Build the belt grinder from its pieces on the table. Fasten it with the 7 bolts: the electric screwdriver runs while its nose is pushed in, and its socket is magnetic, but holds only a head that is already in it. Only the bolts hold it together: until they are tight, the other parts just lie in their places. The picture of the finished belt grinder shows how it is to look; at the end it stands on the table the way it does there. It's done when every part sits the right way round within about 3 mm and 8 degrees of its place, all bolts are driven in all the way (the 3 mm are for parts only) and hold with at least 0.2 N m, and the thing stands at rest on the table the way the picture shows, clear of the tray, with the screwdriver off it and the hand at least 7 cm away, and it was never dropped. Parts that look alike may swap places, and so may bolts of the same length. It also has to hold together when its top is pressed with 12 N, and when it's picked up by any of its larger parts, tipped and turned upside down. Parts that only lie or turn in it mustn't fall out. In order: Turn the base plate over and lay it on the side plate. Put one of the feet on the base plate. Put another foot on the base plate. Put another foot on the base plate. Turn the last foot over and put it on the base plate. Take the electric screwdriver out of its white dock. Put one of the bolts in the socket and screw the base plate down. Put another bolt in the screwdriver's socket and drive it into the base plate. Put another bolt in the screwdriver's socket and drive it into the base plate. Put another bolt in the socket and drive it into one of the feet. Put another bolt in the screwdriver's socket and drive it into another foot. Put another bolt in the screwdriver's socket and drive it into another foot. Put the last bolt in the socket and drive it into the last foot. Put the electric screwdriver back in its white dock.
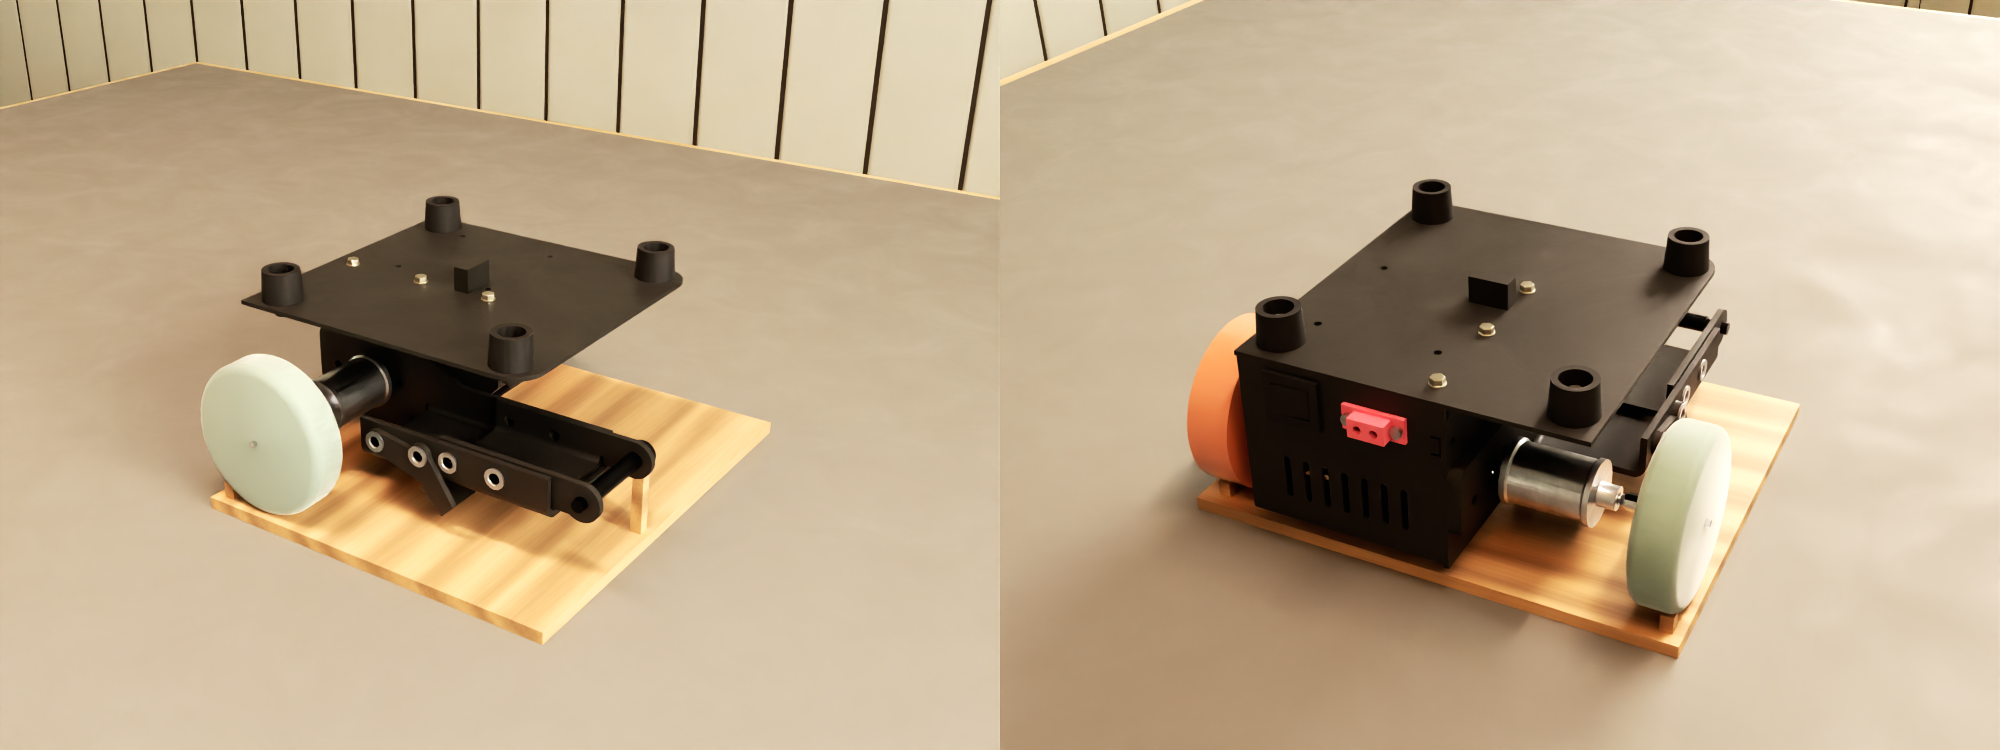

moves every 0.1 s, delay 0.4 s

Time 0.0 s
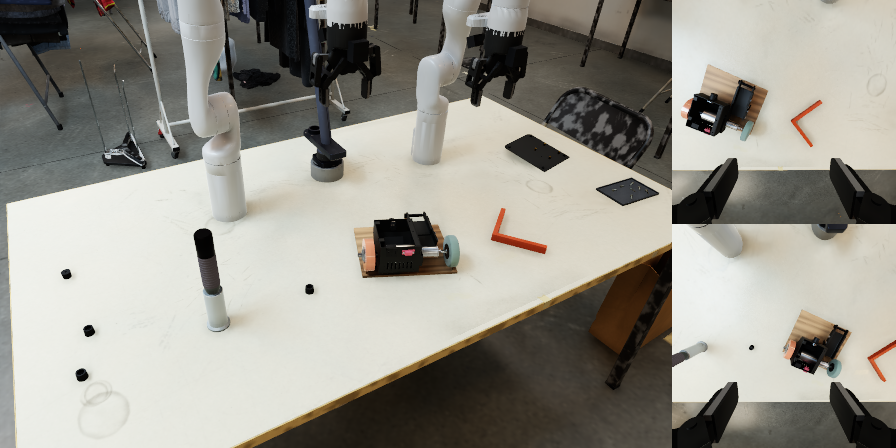C535 R507597494501600500587499549085e435519527 L587608520500600501587500549085e588521598

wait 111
L501500501500499500500
L505501504500497500500
L512502509500493500500
L520503516500488500500
L527504522500483500500
L535505527500479500500
L539506530500476500500
L541506533500474500500
L542506533500474500500
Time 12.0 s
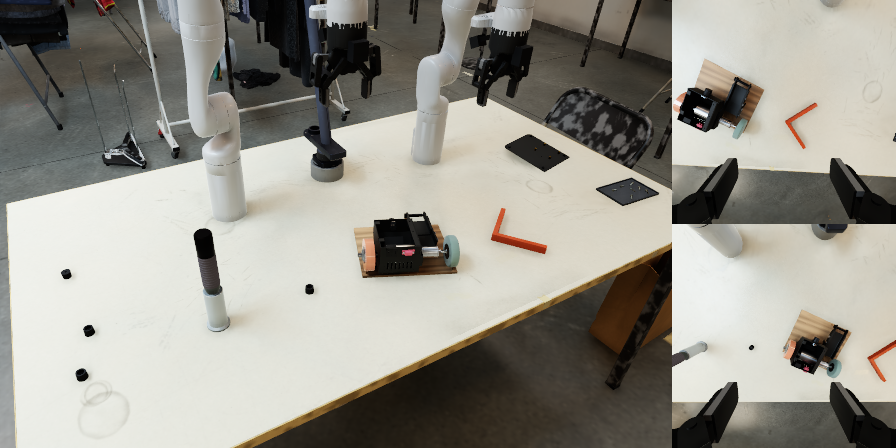C535 R507597494501600500587499549085e435519527 L594609525500600501580500560085e586520603

L543506533500474500500
L543507533500475500500
L542507532500475500500
L542507532500474500500
L539508533500474500500
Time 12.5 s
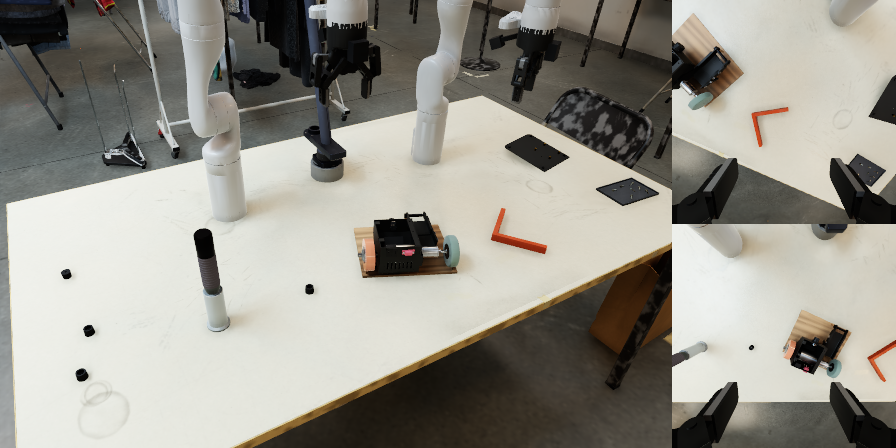C535 R507597494501600500587499549085e435519527 L614612540499600500546500589085e582519611

L536510535501475500500
L532514536501475500500
L527517539500474499500
L520522541500474499500
L515524543500475499500
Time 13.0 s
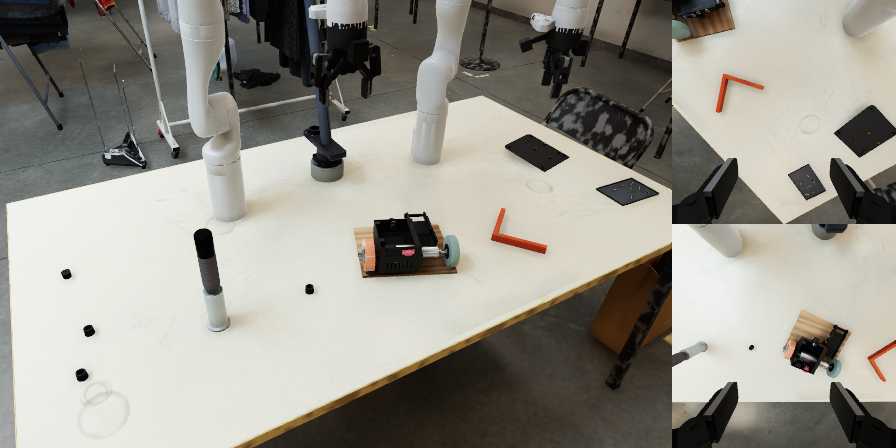C535 R507597494501600500587499549085e435519527 L634616556499600500506500600085e582519612

L513527543500475500500
L514526543500475499500
L513527543500475499500
L512527543500474499500
L511528543501474500500
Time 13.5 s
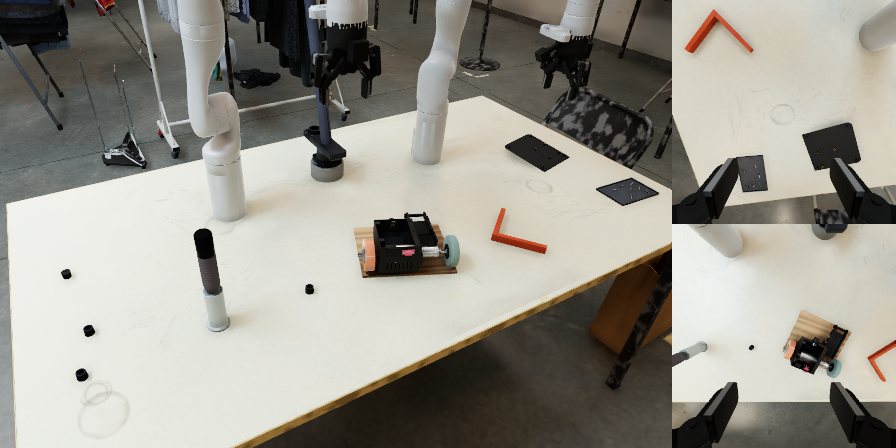C535 R507597494501600500587499549085e435519527 L647626576499600500460500592085e583519613

L511529544501475500500
L511528545500475500500
L512527545500474499500
L513526545500474499500
L512526543500475499500
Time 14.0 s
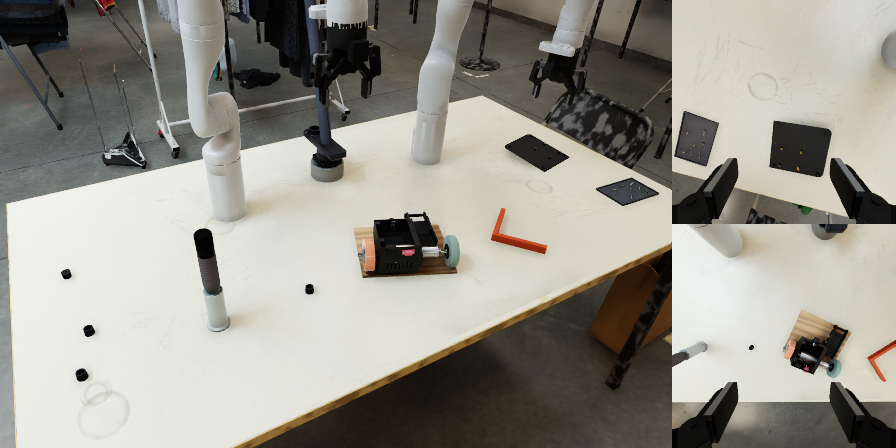C535 R507597494501600500587499549085e435519527 L654640599499600499423500564085e588519613

L511523539501478500500
L509519531501482500500
L507513523500487499500
L504509514500491499500
L501504507
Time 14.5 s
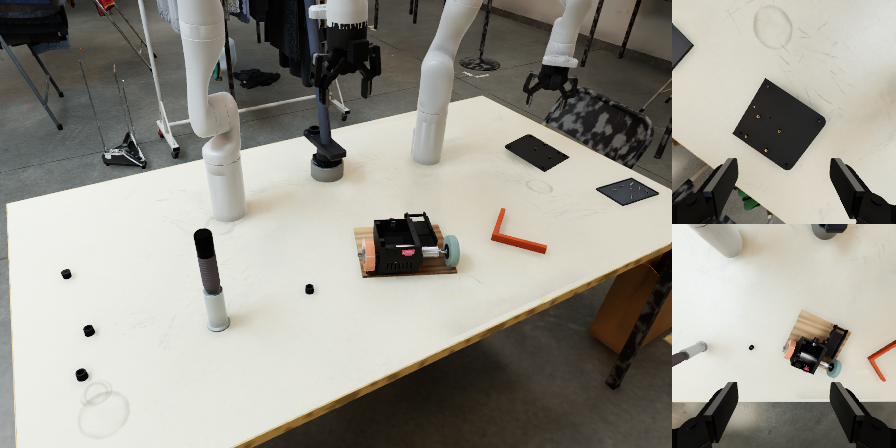C535 R507597494501600500587499549085e435519527 L660654622500600499403500523085e602522614

hold
hold
hold
hold
hold
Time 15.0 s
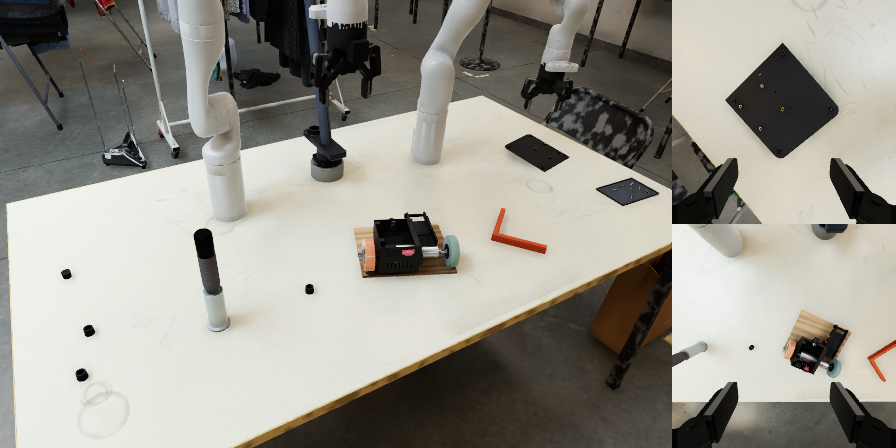C535 R507597494501600500587499549085e435519527 L663661633500600499400500501085e611525616

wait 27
L500501500500501500460
L501503498500504500460
L501507497500508500460
L501512494500514500460
L500517493500519500471
L501521490500524500500
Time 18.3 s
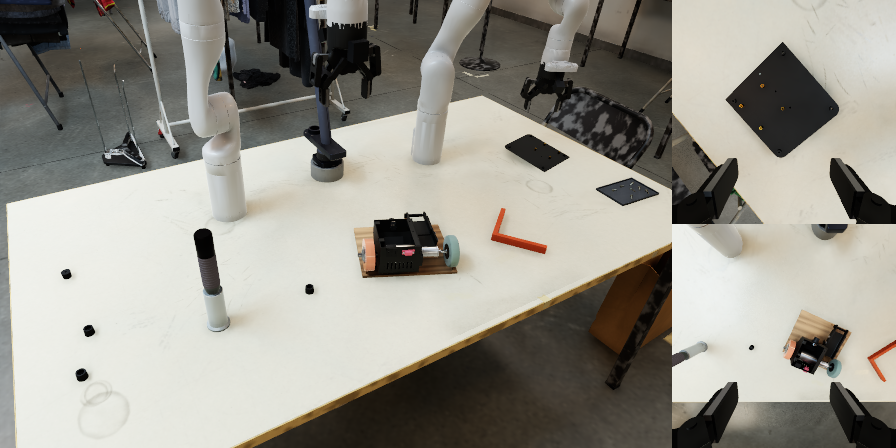C535 R507597494501600500587499549085e435519527 L663661633500600500400500502085e610525616

L501523489500527500500
L500523488500529500500
L501522489500528500500
L501519491500525500500
L501516492500520499500
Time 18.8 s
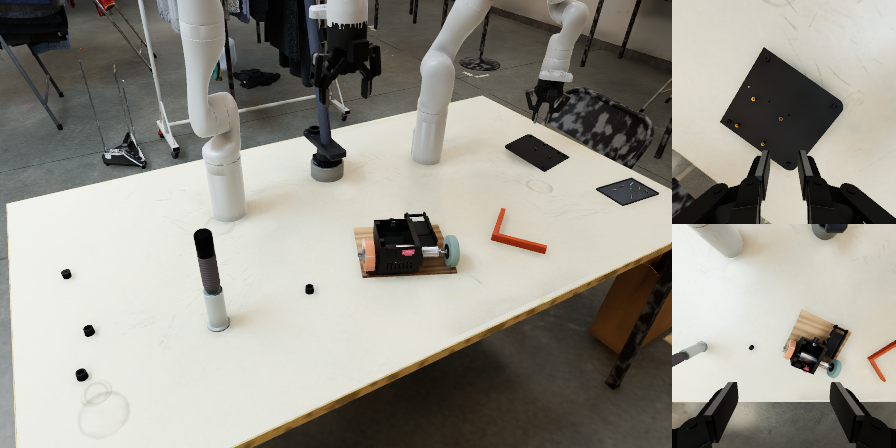C535 R507597494501600500587499549085e435519527 L664668629500600499404500530030e615527617

L501511494500514499500
L501508496500509500500
hold
hold
hold
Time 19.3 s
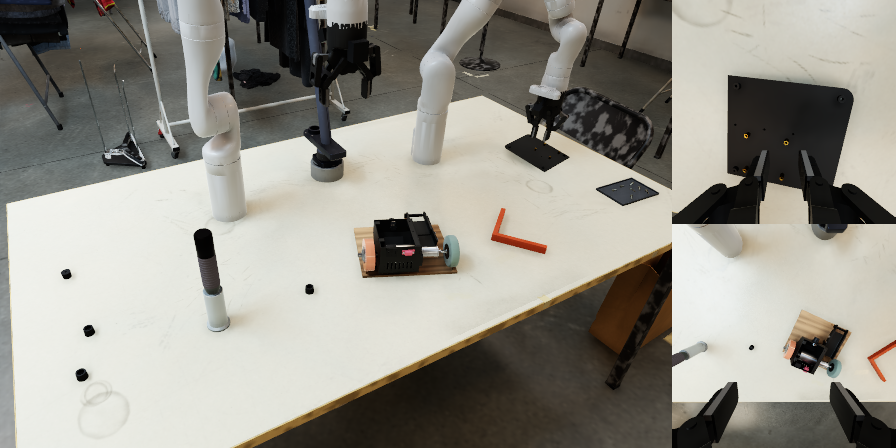C535 R507597494501600500587499549085e435519527 L664679624499600500428500570030e624531620

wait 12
L500501500
L499504500
L499508501
L498511502
L498513502
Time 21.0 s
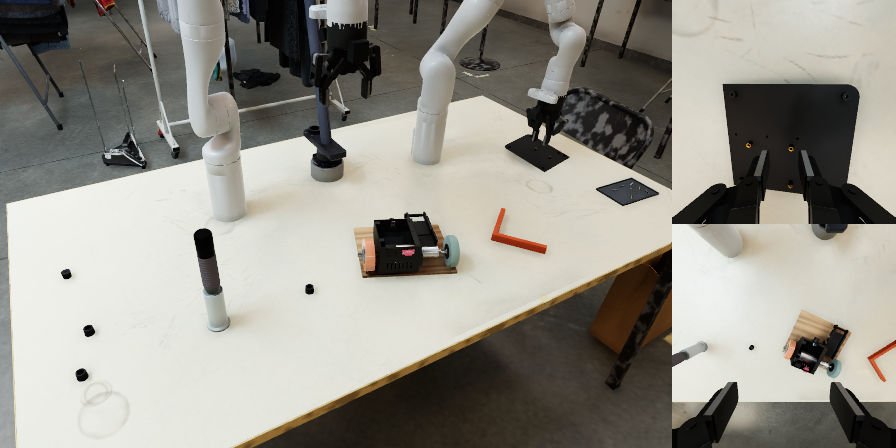C535 R507597494501600500587499549085e435519527 L664681623499600500434500575030e626532620

L499512501
L501509501
L501506500
L500504500
hold
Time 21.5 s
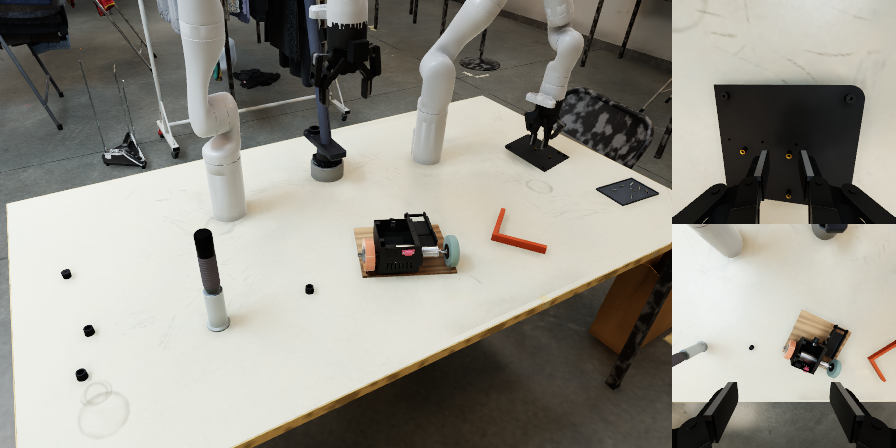C535 R507597494501600500587499549085e435519527 L664686624499600500434500575030e630535621

hold
L500500500500500500470
hold
hold
hold
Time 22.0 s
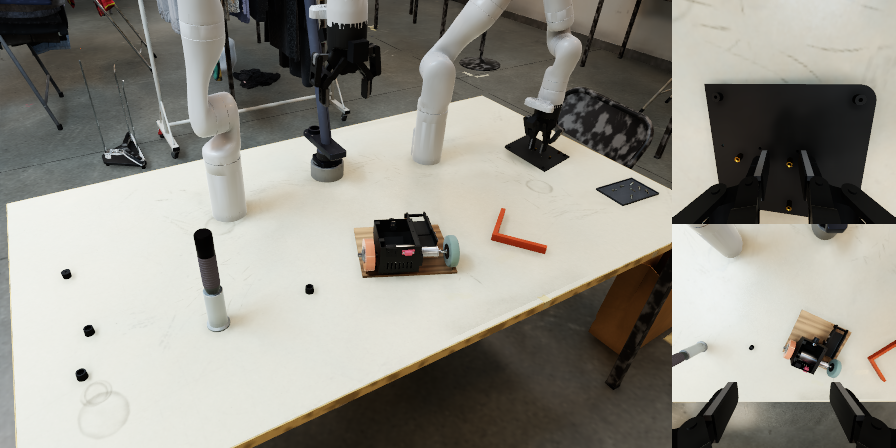C535 R507597494501600500587499549085e435519527 L664688624499600500434500575030e632536621

hold
hold
hold
hold
hold
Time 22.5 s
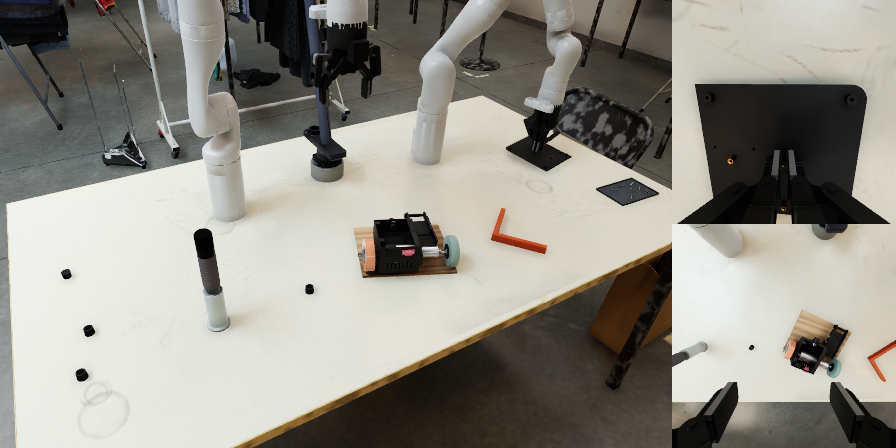C535 R507597494501600500587499549085e435519527 L664688624499600500434500575005e632536622

hold
hold
hold
hold
hold
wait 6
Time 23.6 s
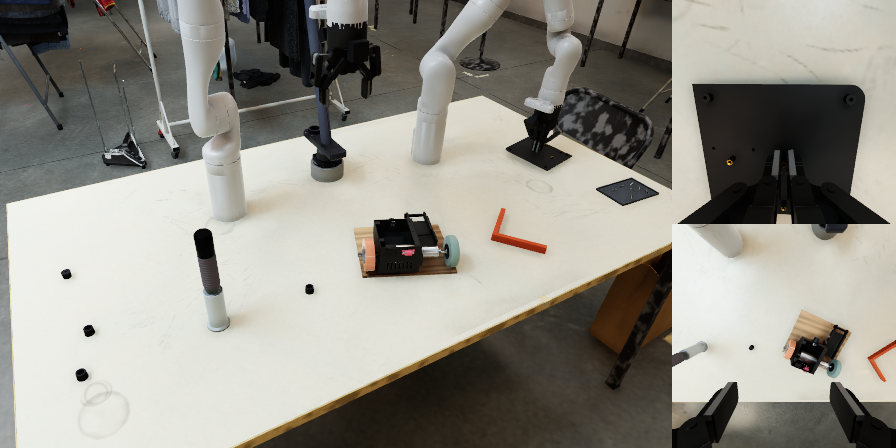C535 R507597494501600500587499549085e435519527 L664688624499600500434500575005e632536621

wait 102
L500499500
L500497500
L500493500
L501489500
L500483500
L500479500
L500478500
L500481500
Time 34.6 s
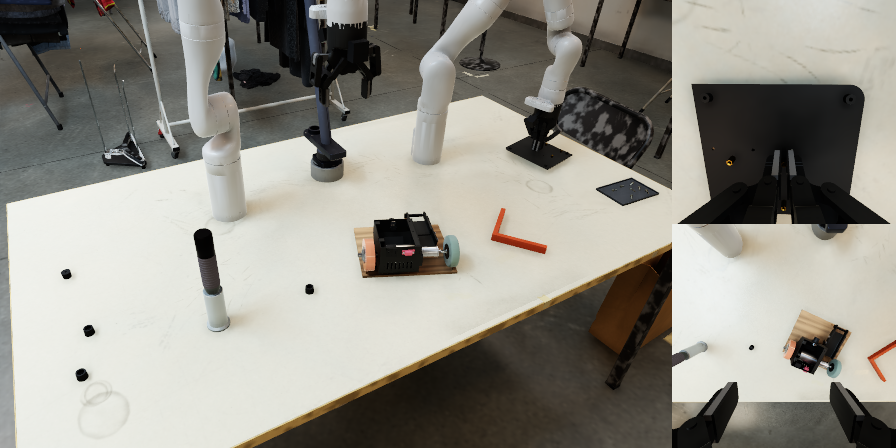C535 R507597494501600500587499549085e435519527 L664687624499600500434500575005e631535621

L500485500
L501490500
L500494500
hold
L500499500
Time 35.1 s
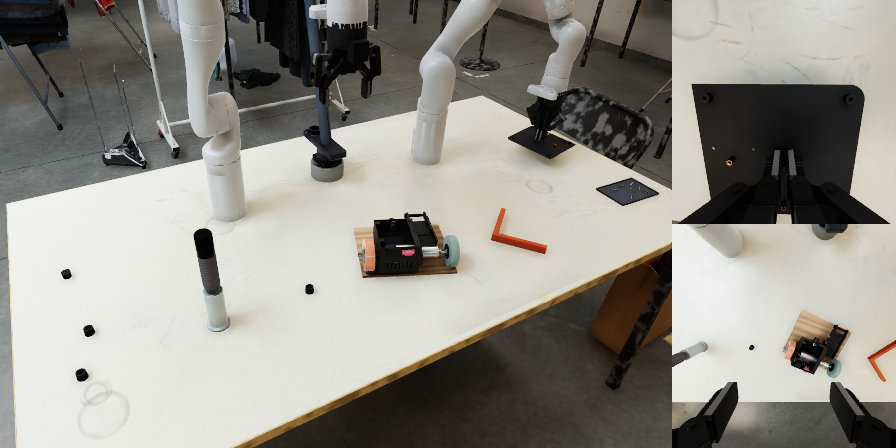C535 R507597494501600500587499549085e435519527 L664678624499600500434500575005e623531621

hold
hold
hold
hold
hold
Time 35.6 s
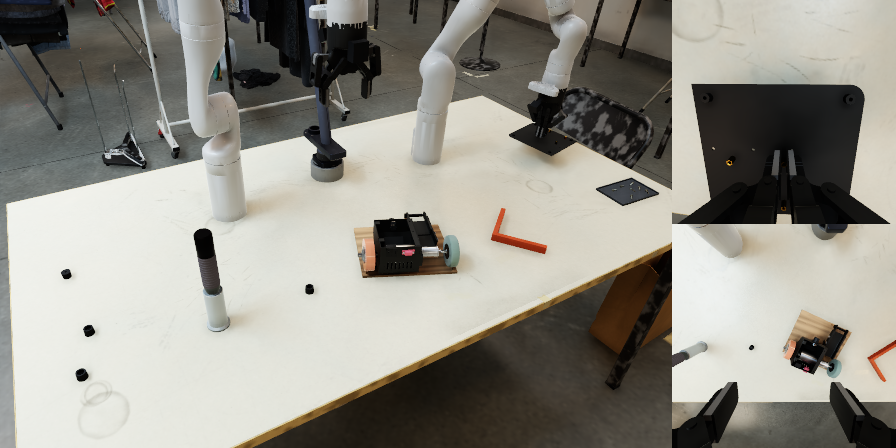C535 R507597494501600500587499549085e435519527 L664676624499600500434500575005e621529621

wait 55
R500500500500501500460 L500498499499500500500
R502502500501503499460 L497495496498499501500
R505504500503507497460 L494491492497497502500
R509507501506513495500 L489486486495494505500
R513510502510519493462 L484482480493491507500
R517513502513524492500 L480476475492489510500
R520515502515528491500 L478473471491488512500
R522516503517529492500 L477472470491487513500
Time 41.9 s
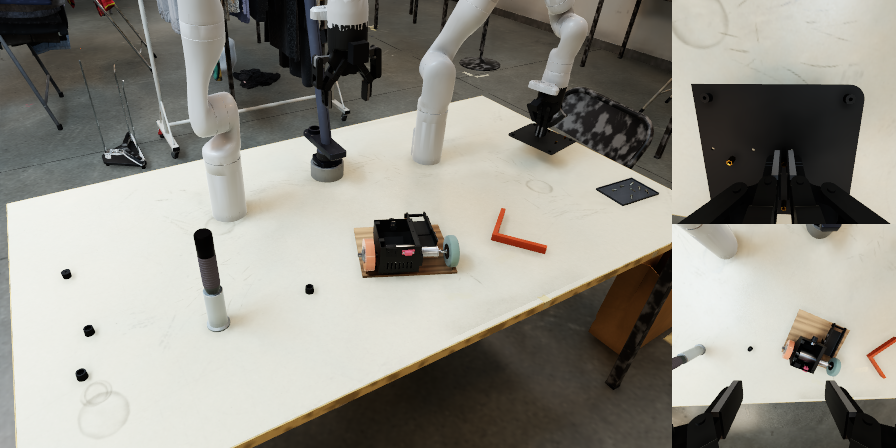C535 R508598494503600501589497545068e435519527 L662674622498600497432500574005e620529621

R521516503518529493500 L476473470491487513500
R521516503520528495500 L476472469491487514500
R522516503521528495500 L476471468492488515500
R522517503522527497500 L476472468492488515500
R521516504523526498500 L475474468493488516500
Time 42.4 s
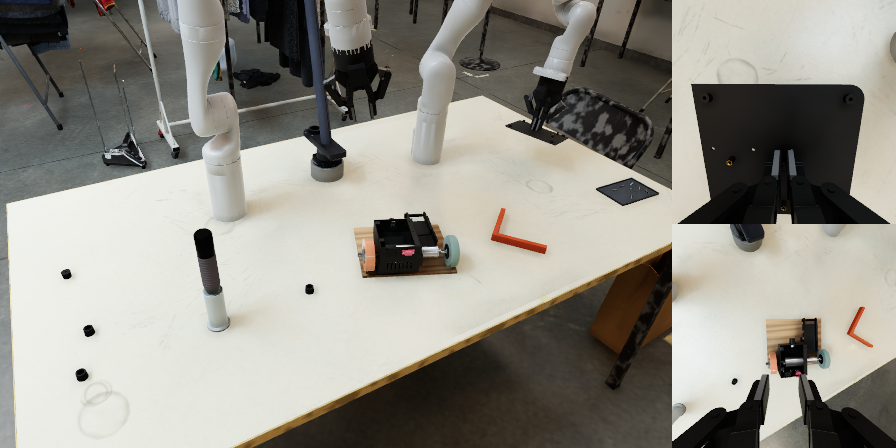C535 R516605496520596519598479500030e436519524 L652663609482597483419496559005e614526621

R521517504525524499500 L475474469493489516500
R521518503526523499500 L475475468493489517500
R521518503527523501500 L474477468494489517500
R522517505527522502500 L473481468495490518500
R522517504528520503500 L472486467495491518500
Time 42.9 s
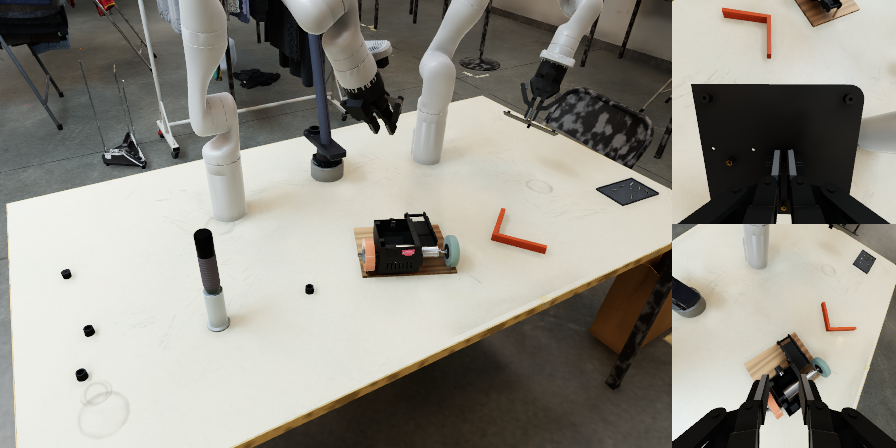C535 R528615498541582540581487443030e441521512 L637647591462585463411478539005e610525620

R521518504529518504500 L472491467495491518500
R521518504531517504500 L471496465495491519500
R522517504531515505500 L472499464496492519500
R522518504531513506500 L471501464496493519500
R523518504532512506500 L470502464497493519500
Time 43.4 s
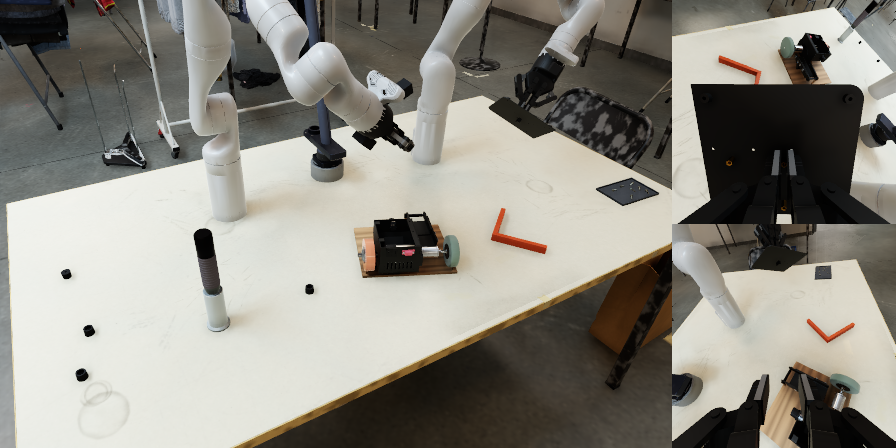C535 R539624500557560556553524419030e449529494 L623637575447567448416453526005e614526619

R523518503533510507500 L469504464497494520500
R523518503532508507500 L468505465497495520500
R522516506530506507500 L469504465498495520500
R521515509527505506500 L469503464498496520500e539531479
R521512510520503505500 L471503464498496520500
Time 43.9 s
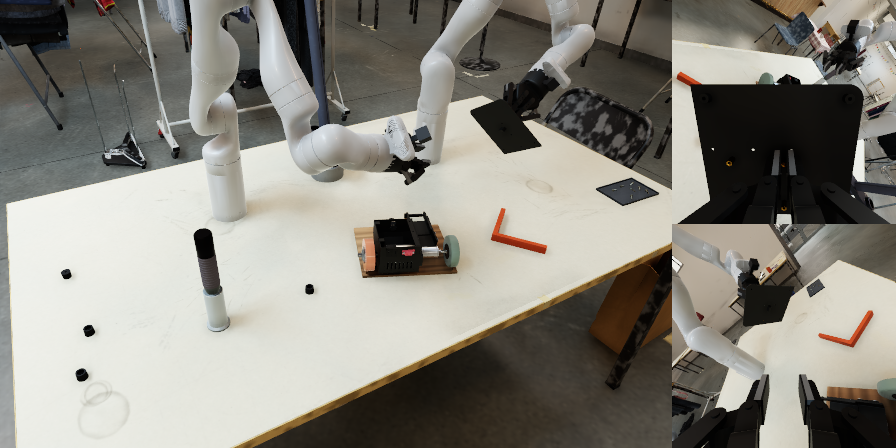C535 R551633502568532566529571436030e460547470 L608637556436543437433428519005e628533615

R521509514514501503500e522526492 L471504464498497520500
R519504516507501501500 L473504467499498518500
R515503513 L476504471499499516500
R511500510500501500500 L483502479499499511500
R508500507 L489502486499499507500
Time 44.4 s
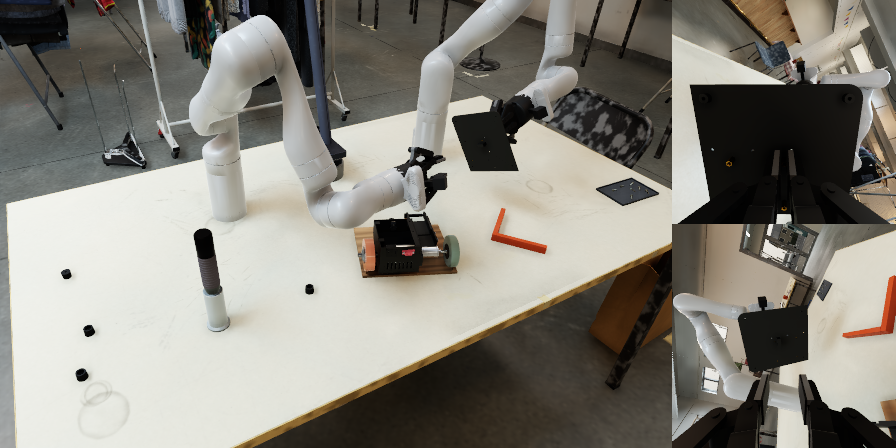C535 R561641505571509570516594471030e469565457 L593639539430519431458411518005e645546607

R504500504 L494501494500500504500
R501500500500500500500
hold
hold
L500499500499500500500
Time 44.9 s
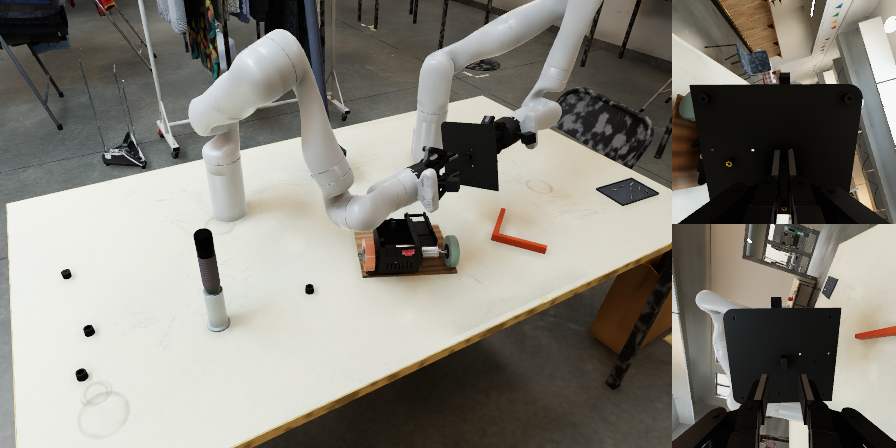C535 R568642511572505570515596478030e476569458 L583641525429502430480404518005e658564595

hold
hold
hold
hold
hold
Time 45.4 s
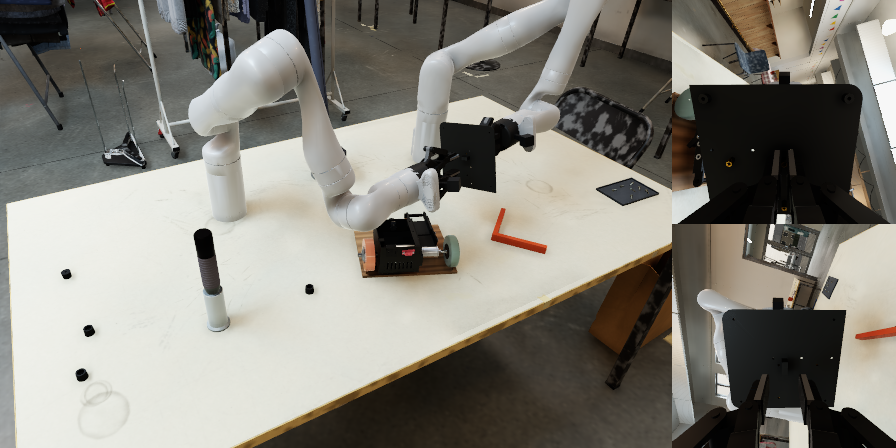C535 R569642511572505570515596478030e476569458 L583641525429500430482403518005e659565594

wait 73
R501500501
R503500504
R506500507501500500500
R508501511502500499500
R510502512502501499500
R510502513
R508502510501501499500
R507502509
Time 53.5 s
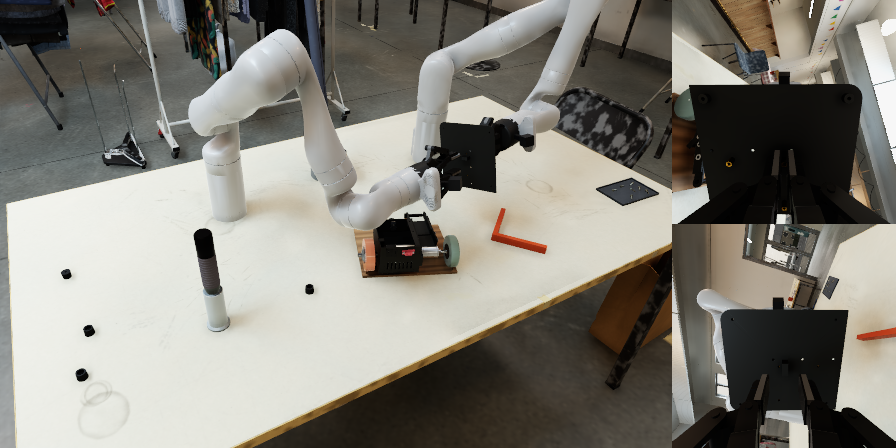C535 R570642512572505570515596478030e477569458 L583641525429500430482403518005e659565594

R506501507500500500500
R505499506
R503500502
R502500502
hold
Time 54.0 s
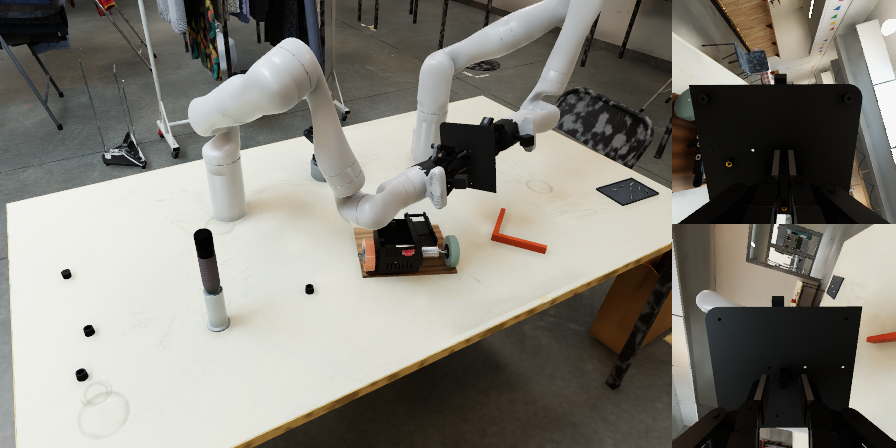C535 R575643518572502569516597480030e481573458 L583641525429500430482403518005e659565594

hold
R500500499500500500470
hold
hold
hold
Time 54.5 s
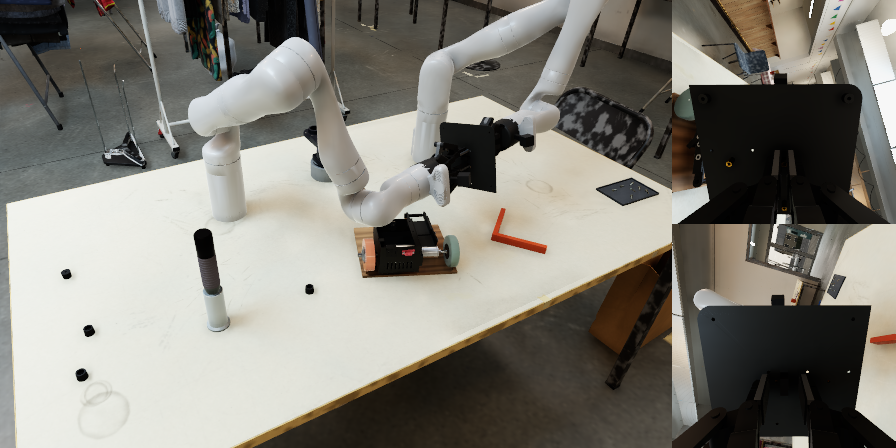C535 R576643520572502569516597480030e482572459 L583641525429500430482403518005e659565594

hold
hold
hold
hold
hold
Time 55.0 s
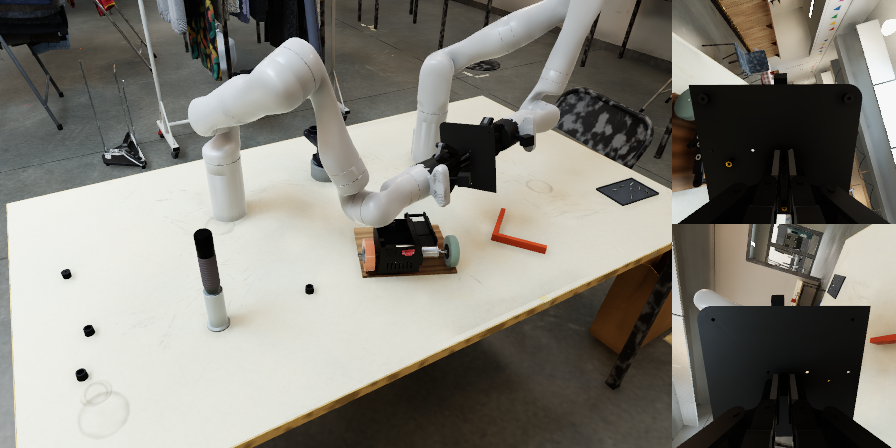C535 R576643520572502569516597480008e482573459 L583641525429501430482403518005e659565594

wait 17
L499500500500500500518
hold
R500500500
R500498501
hold
hold
hold
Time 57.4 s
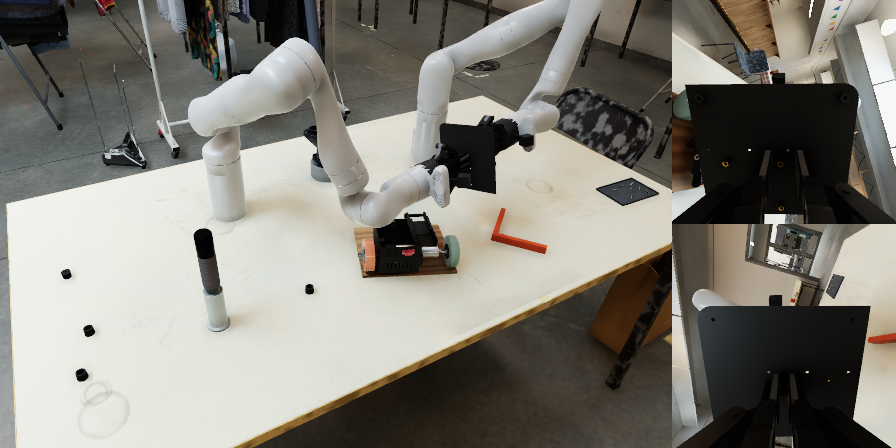C535 R576643520572502569516597480007e483573459 L582641525429500430482403518024e659565594

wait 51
L501500500
R498499498 L502500502
R496498496 L504500504
R491499492499500501500 L508500507
R487499489496500502500 L511500510
R481499486491500503500 L514499512501500498500
